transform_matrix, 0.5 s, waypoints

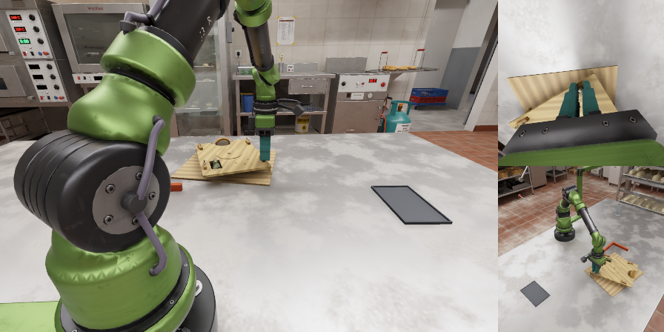R 445 -186 57, 0 0 -100, -99 14 0, 12. Camera -174 -122 314, 90 -2 -43, -3 -100 -1
matrix: -0.137 -0.991 -0.004 0.445 -0.991 0.137 -0.005 -0.186 0.005 0.003 -1.000 0.057; gripper: 0.012

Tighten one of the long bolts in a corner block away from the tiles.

matrix: 0.544 -0.839 0.000 0.449 -0.839 -0.544 -0.004 -0.185 0.004 0.002 -1.000 0.057
